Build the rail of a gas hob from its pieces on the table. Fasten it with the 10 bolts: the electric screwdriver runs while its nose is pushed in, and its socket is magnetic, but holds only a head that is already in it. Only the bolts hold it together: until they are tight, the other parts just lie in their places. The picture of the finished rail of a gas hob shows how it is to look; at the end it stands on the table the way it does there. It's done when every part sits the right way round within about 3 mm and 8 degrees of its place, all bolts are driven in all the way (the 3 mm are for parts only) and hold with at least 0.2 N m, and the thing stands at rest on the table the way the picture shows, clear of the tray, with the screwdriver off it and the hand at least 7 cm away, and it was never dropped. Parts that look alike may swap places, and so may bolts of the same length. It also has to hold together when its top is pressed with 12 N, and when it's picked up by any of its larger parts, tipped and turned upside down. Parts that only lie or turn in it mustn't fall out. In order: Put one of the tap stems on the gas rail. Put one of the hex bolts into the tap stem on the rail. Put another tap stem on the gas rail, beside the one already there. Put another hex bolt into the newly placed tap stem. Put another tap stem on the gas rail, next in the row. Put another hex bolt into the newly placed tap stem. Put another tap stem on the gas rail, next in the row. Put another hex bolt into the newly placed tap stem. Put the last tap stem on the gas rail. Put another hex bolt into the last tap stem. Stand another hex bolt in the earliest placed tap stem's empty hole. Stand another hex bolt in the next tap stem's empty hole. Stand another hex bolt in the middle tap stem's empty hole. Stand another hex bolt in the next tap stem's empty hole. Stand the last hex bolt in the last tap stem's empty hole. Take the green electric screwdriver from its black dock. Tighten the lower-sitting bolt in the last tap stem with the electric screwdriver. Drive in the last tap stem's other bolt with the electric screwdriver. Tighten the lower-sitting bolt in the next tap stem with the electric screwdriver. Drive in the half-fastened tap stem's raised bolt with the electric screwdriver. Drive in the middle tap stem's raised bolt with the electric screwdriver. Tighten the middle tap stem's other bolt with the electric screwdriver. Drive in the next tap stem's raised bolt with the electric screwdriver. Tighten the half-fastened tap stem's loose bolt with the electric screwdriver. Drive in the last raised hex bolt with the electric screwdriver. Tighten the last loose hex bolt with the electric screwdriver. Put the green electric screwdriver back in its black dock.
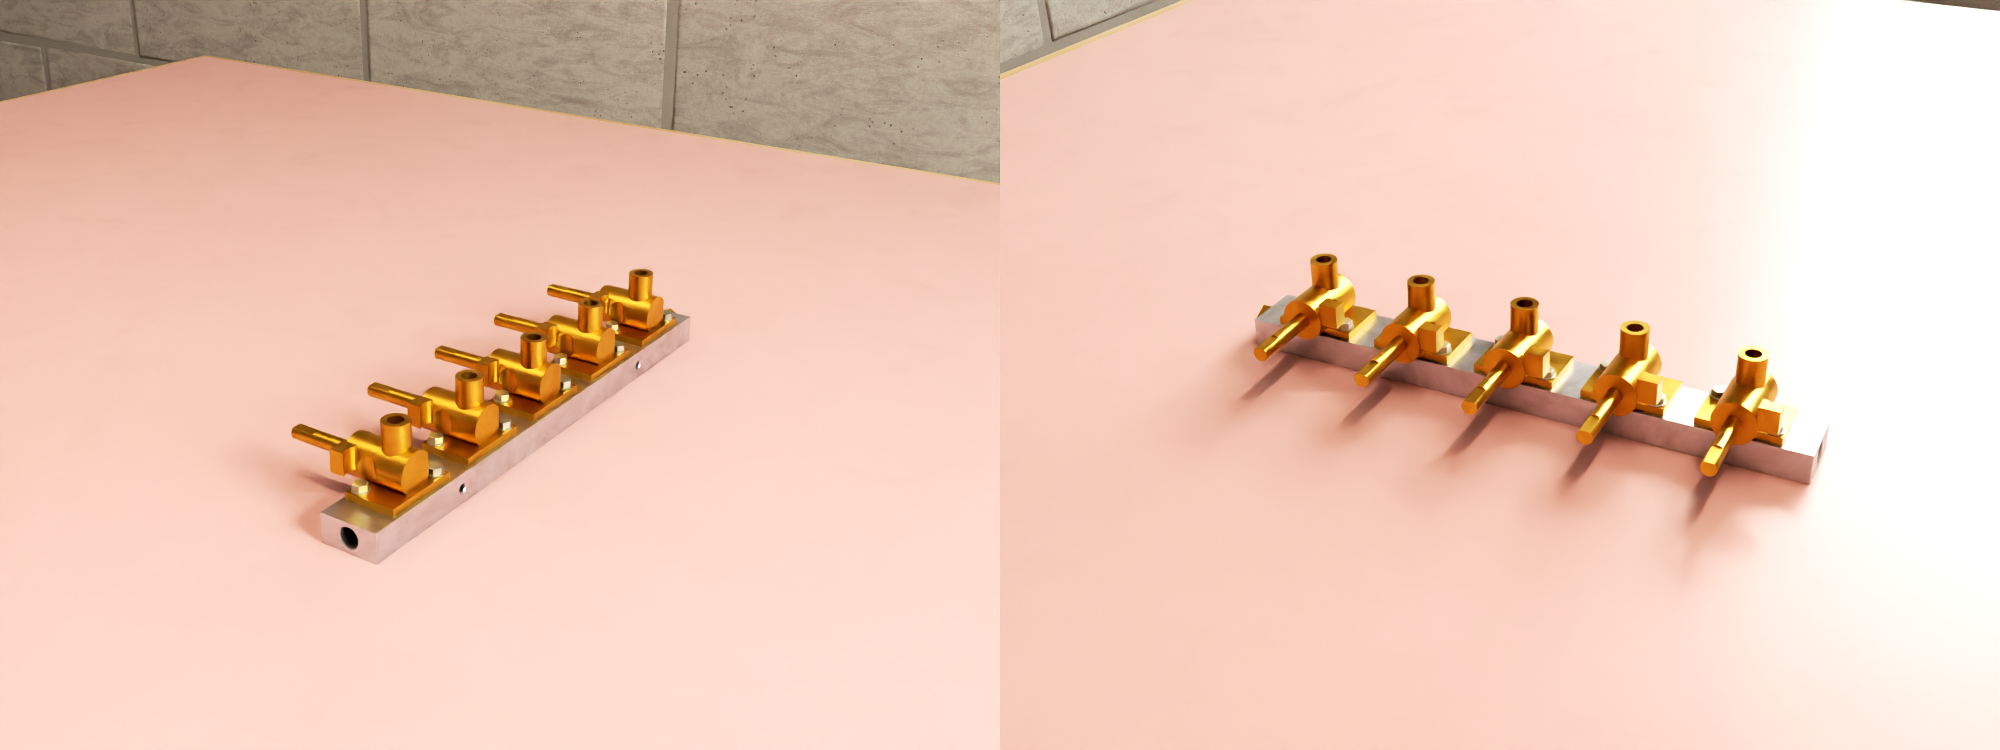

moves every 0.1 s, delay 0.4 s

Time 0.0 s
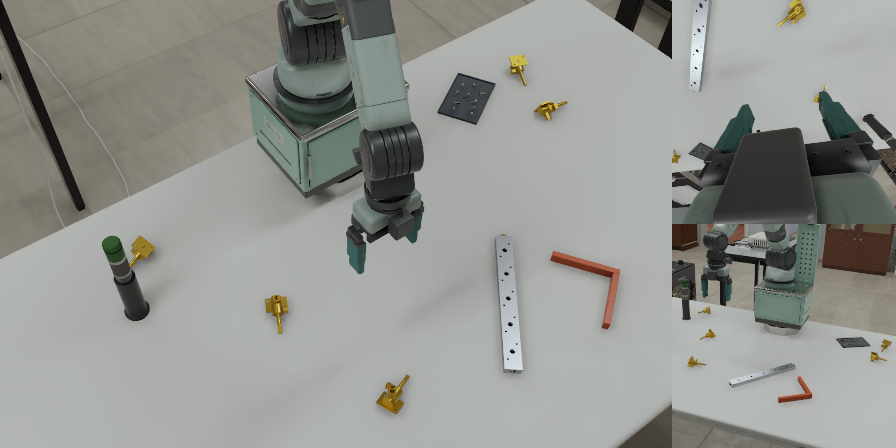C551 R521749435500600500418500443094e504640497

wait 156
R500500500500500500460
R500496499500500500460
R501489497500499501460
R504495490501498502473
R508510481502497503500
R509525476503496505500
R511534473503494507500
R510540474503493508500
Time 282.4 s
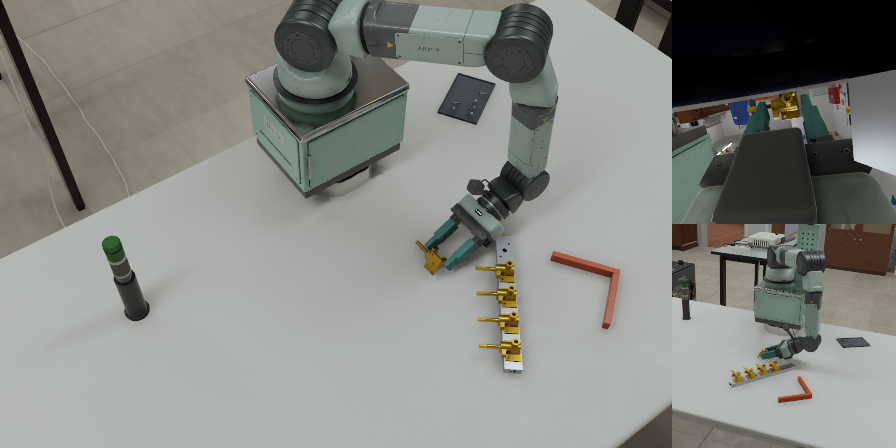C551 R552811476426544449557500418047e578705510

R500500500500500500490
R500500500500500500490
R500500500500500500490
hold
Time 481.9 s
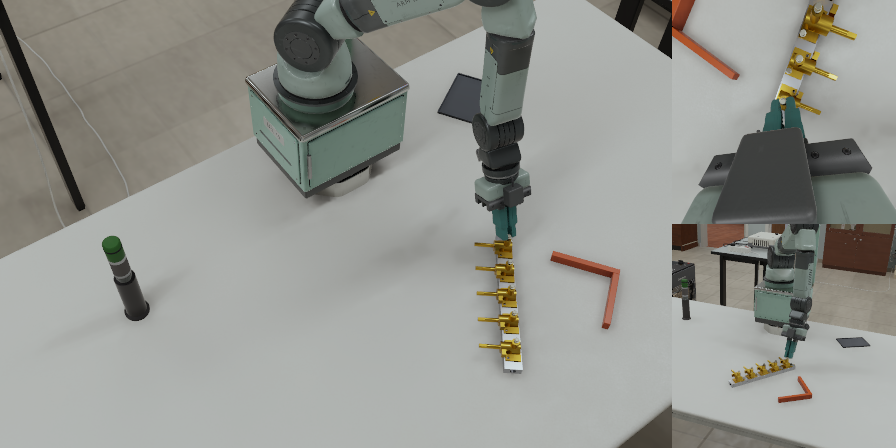C551 R586803483517592465410500456009e562668511

hold
R500500500500501500514
R500500500500501500504
R500499500500500500500
R499495502
R498491504
R498488505
R498487505500500500526
R498489504
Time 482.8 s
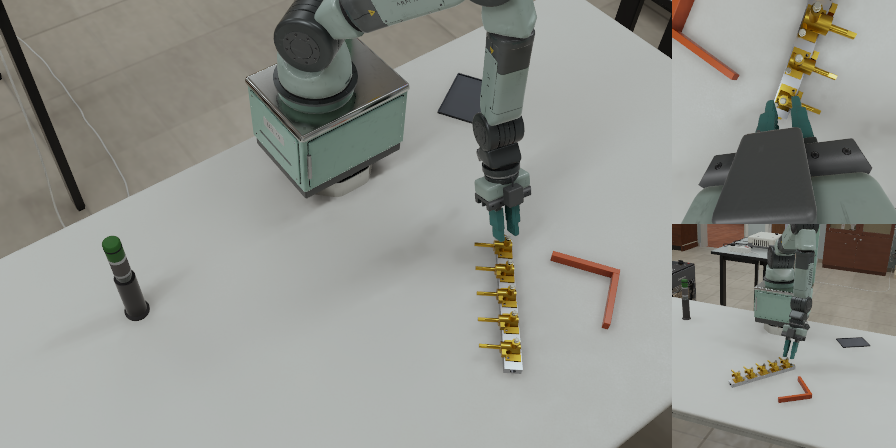C551 R586803483517592465410500457021e562668511

R499493502
R500496501
hold
hold
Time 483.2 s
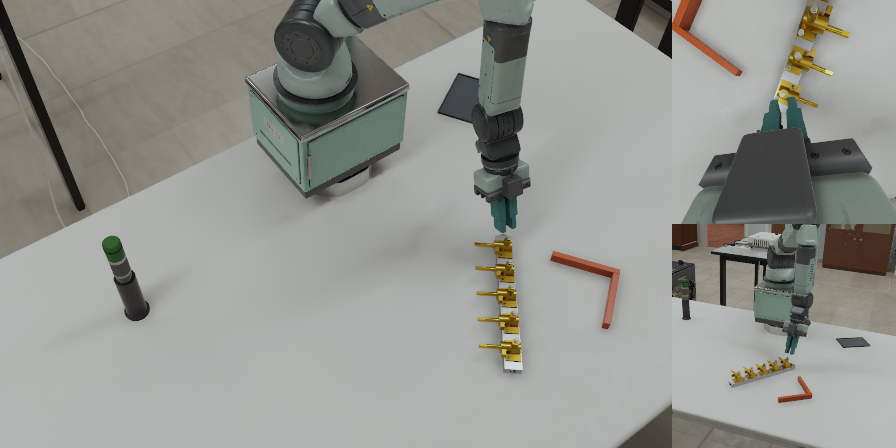C551 R585798485517592465410500457013e560664515

hold
hold
hold
hold
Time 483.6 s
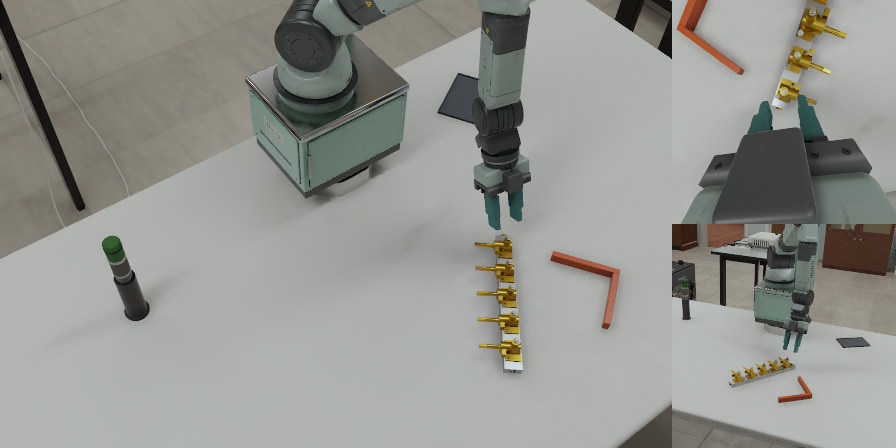C551 R585796486517592465410500457039e559662516

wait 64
R499499500500500500528
R497492499
R493485497500500499500
R484479493501500499500
R473475489502500501500
R463475486503501502500
R456476483504501503500
R452480481505502503500
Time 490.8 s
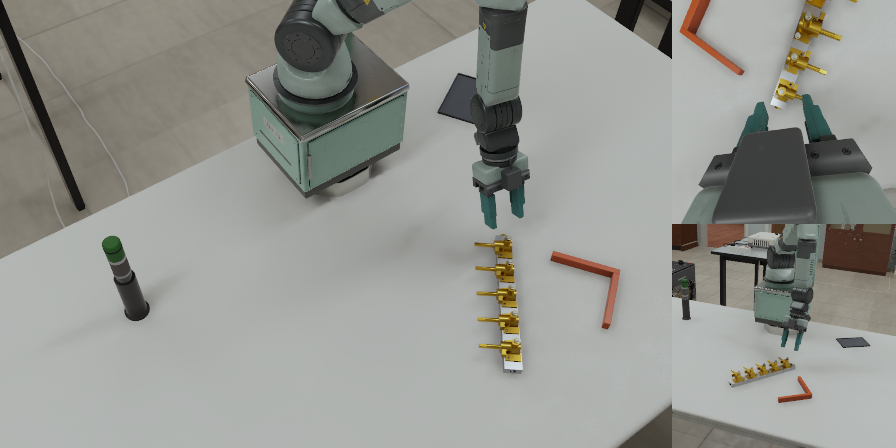C551 R583792485518592465410501457058e557659517

R451482481505502502500
R449483481505503502500
R450485482505503502500
R449486482504502501500
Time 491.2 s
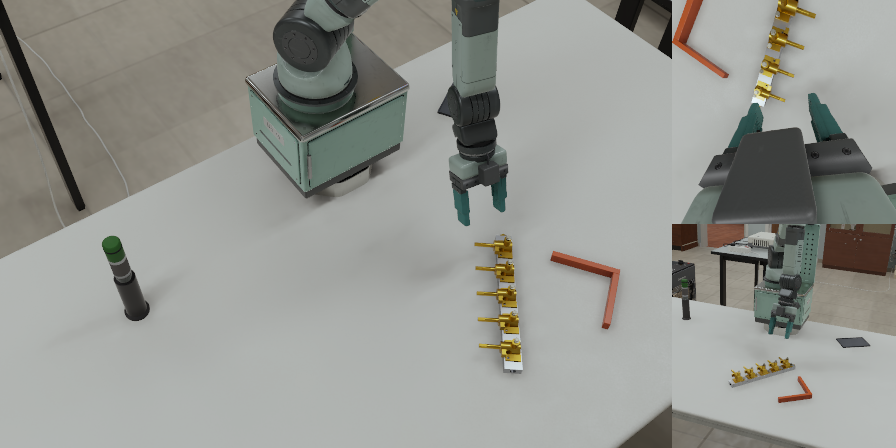C551 R568782479515594469410501457067e542648513

R449486482504502501500
R448487482503503501500
R448487482503503500500
R448487483503502500500
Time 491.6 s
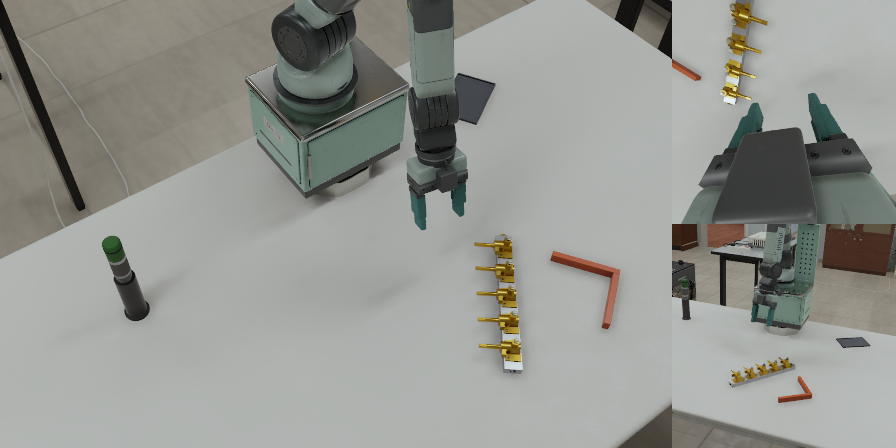C551 R547774471512596475408501461067e525641508

R446487483502501500500
R446488485502501500500e474496504
R448489488502500501500
R447489489502499501500
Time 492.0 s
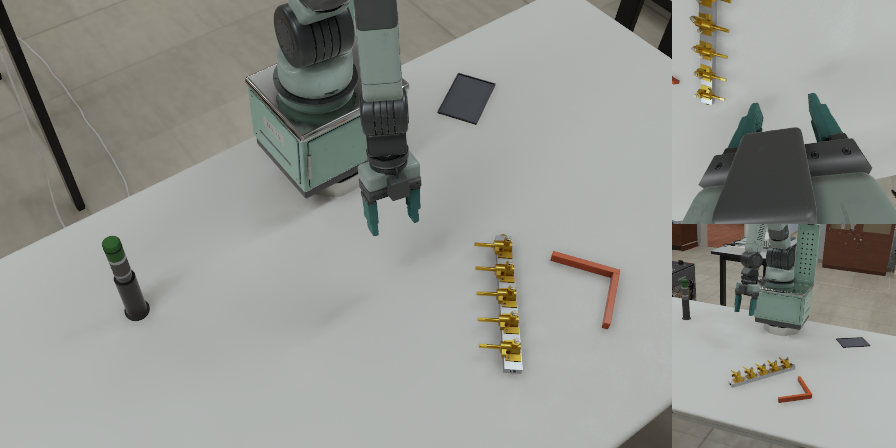C551 R525768464511597480407503464067e507636506

R446490490502499501500
R445491491502498501500
R445493493502497502500
R445494494502497502500
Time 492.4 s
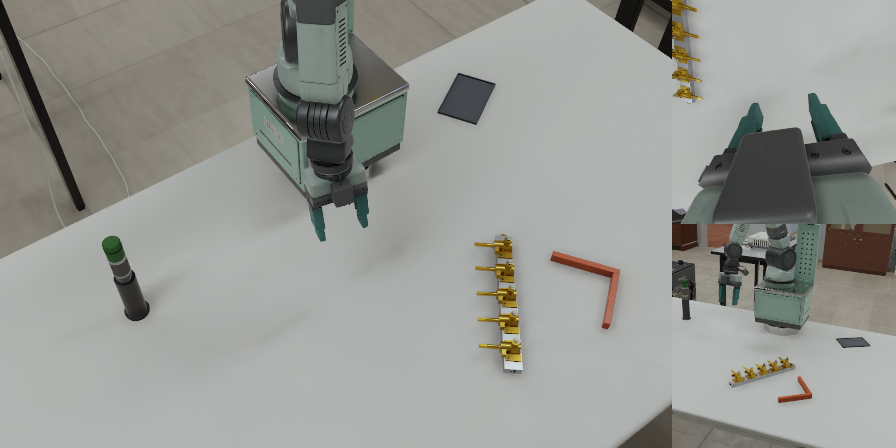C551 R502763457511598483407504465067e495635508

R444494495502496502500
R444495496502495502500
R446495497502495503500
R443496497503495503500
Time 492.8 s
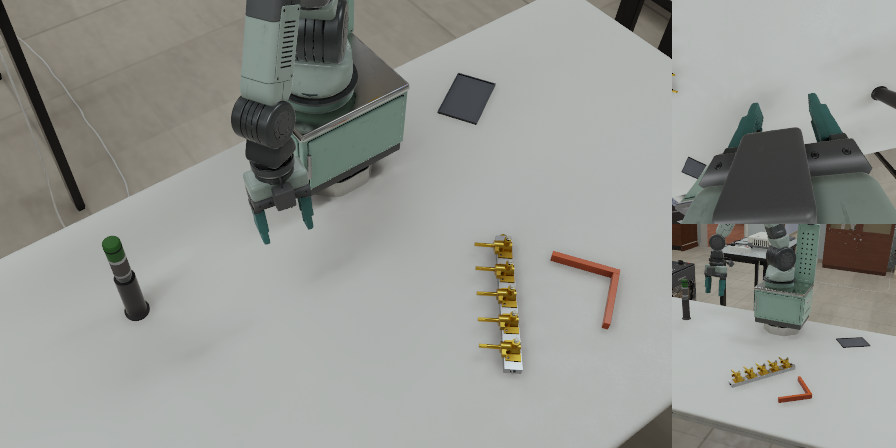C551 R479759453510599486408504462067e486635507

R445497498503495503500
R444497498503495503500
R444497498502495503500
R444498499502495504500
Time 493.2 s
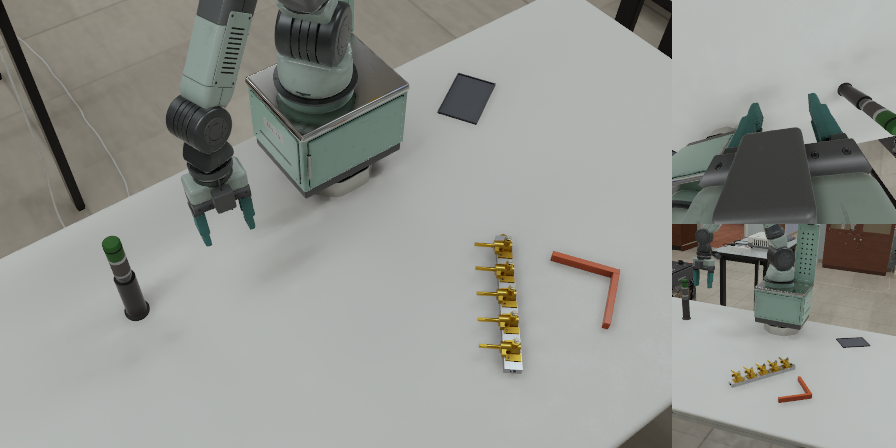C551 R454756451508599490411503455067e478637504

R447500500503496504500
R454503500503497503500
R464505500502497502500
R477506500502498501500
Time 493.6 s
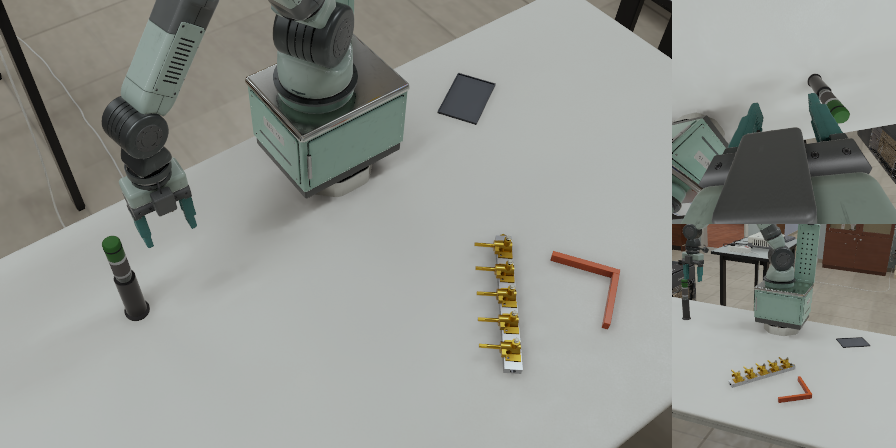C551 R430755450505600494414501449067e468642498

R487506500502499501500
R495504500
R499502500
hold
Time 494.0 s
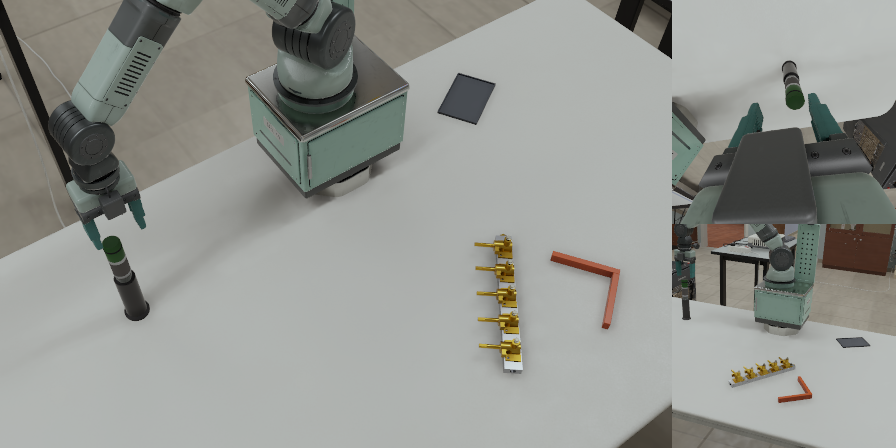C551 R410756450501600498417500444067e459648493

R500500500
hold
hold
hold
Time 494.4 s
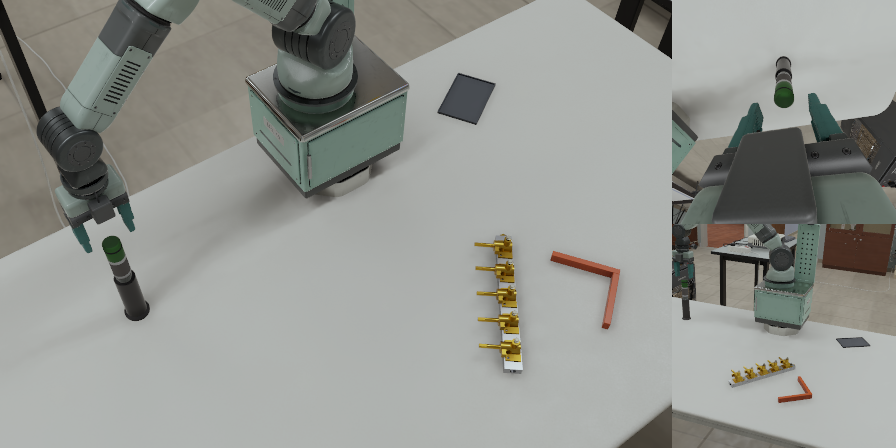C551 R407758450500600500418500443067e457651492

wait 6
R500502500500500500482
R500507500
R501512499
R501515499
R500517499
R500516500
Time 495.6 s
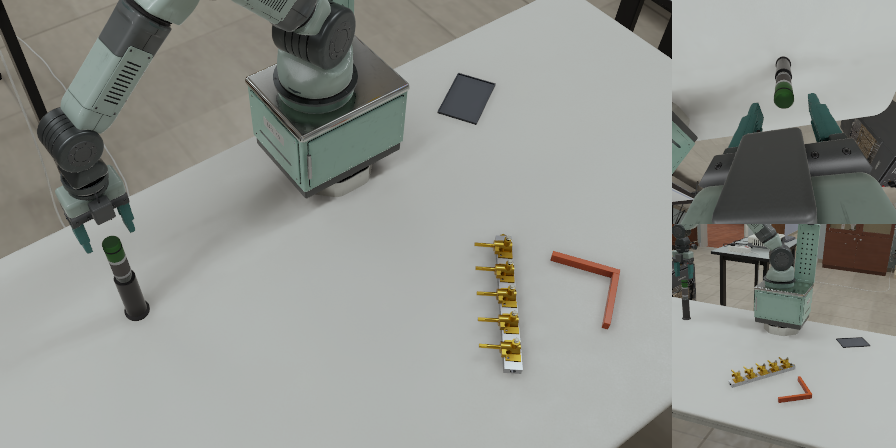C551 R407758450500600500418500443059e457651492

R500517500
R500523499
R500527500
R500525501
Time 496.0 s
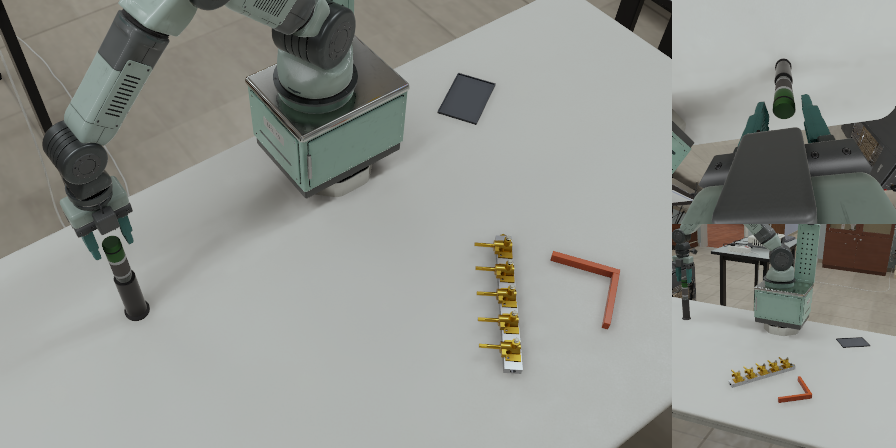C551 R407765449500600500418500443049e456653489

R500519501
R500512500
R500508500
hold
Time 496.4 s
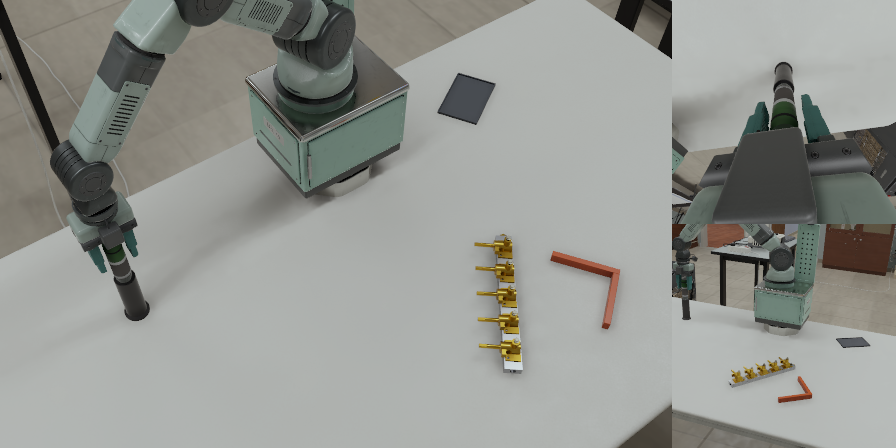C551 R407775449500600500418500443049e452658486

hold
R500500500500500500460
R500500500500500500460
R500500500500500500460
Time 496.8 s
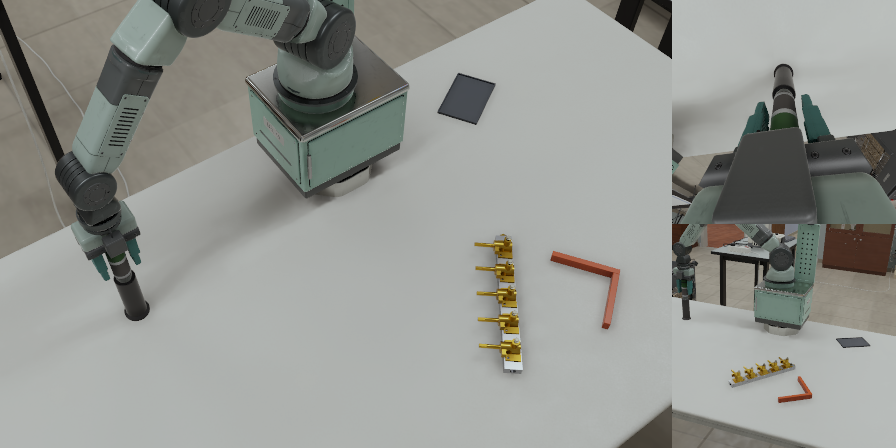C551 R407780450500600500418500443049e450661484

R500500500500500500490
R500500499500500500490
R500500499500500500490
hold
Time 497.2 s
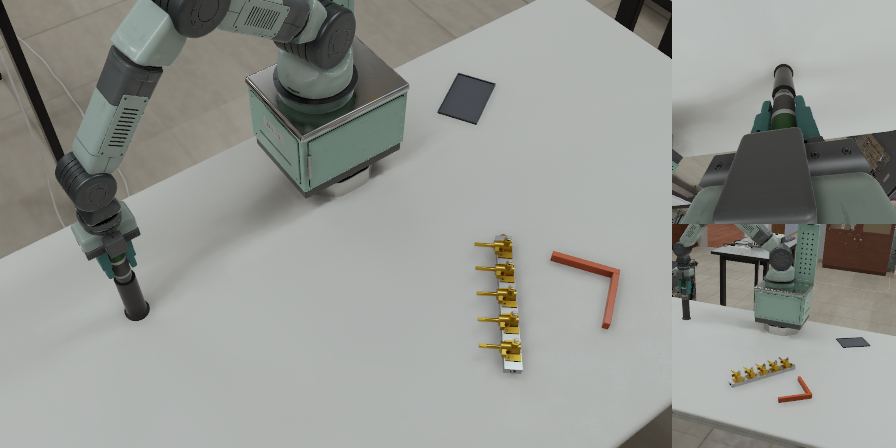C551 R407780450500600500418500443032e450661484

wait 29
R500499500
R500492500
R500483499
R500470500
R500459500
R500451500
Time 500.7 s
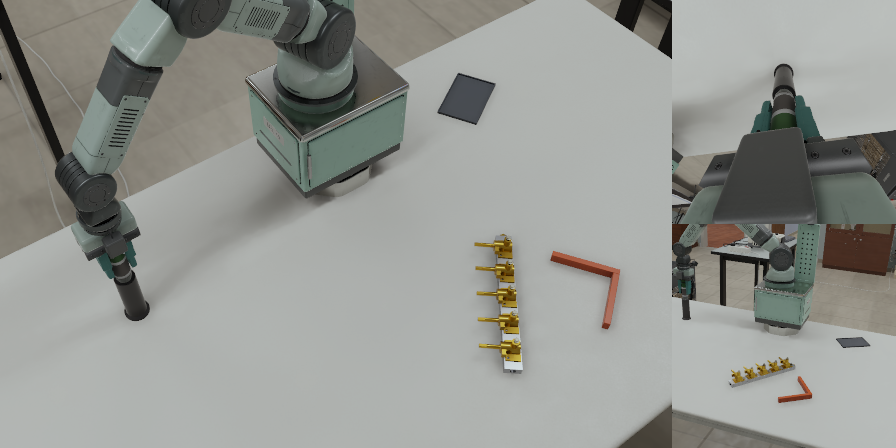C551 R407780450500600501418500443032e450661484

R501447499
R510452499499500500500
R523462499498500499500
R539474499499500498500
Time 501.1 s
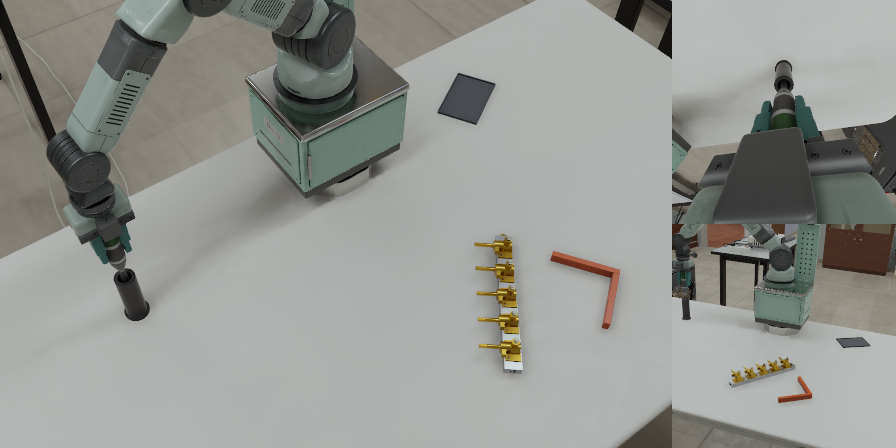C551 R407766449500600500418500443032e454655488

R550487500501501496500
R556494500503501496500
R555496500503501496500
R556497500503501496500
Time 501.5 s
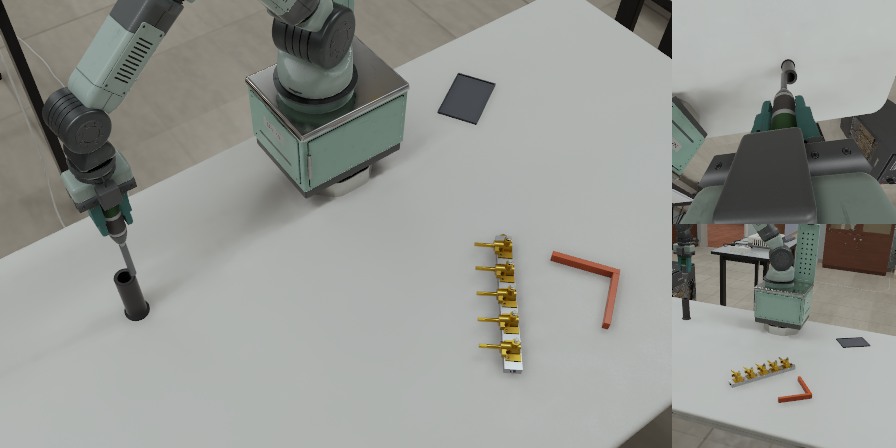C551 R414747449501600498418499443032e462646496

R555499501503501497500
R554499501503501498500
R556499501503501498500
R555499502503501499500
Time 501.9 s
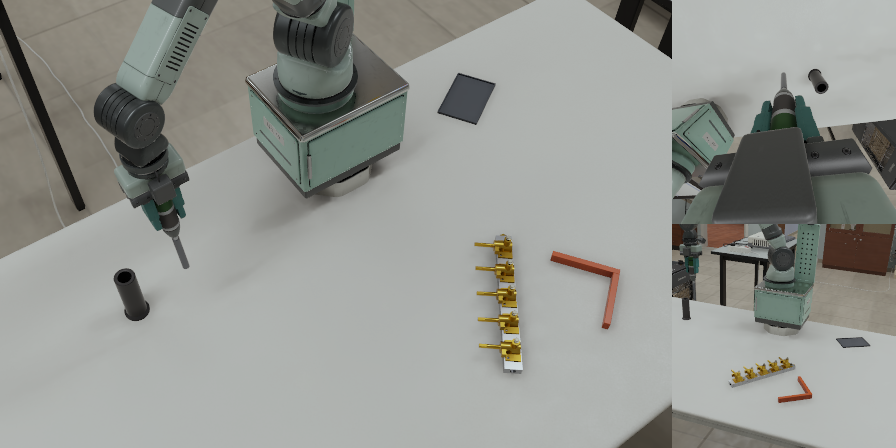C551 R437745449506600502417506445032e473640501

R554499503503500500500
R555499503503500500500
R553500504503500501500
R553501505503499502500
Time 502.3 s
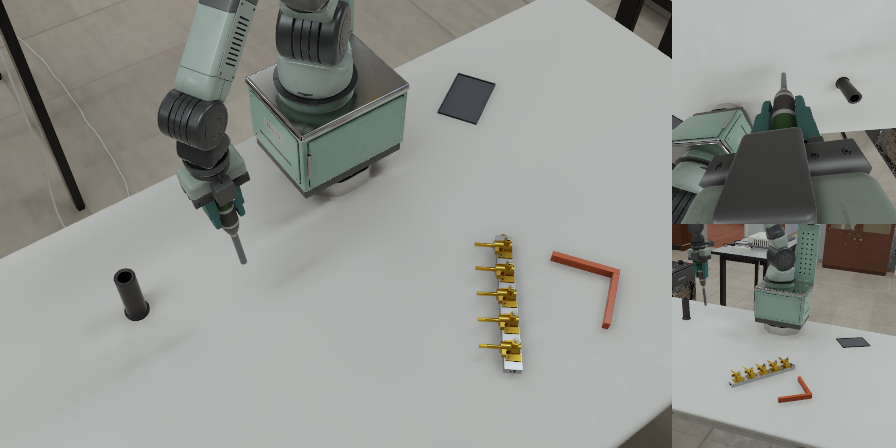C551 R461745450509599506416511446032e482636505

R552501505502499502500
R552501506501499502500
R552502508501499502500
R553503510501499503500
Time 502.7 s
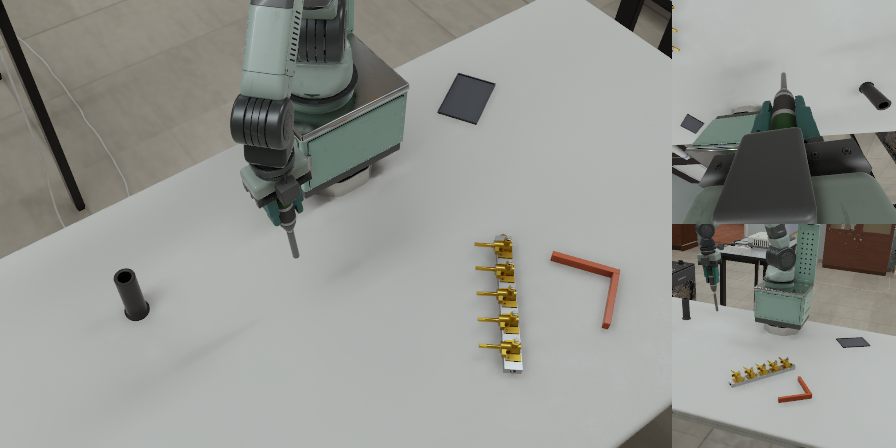C551 R485745452507599511416512447032e489635508

R553504512500499503500
R553506514499499503500
R551506514499499503500
R550506515499499502500
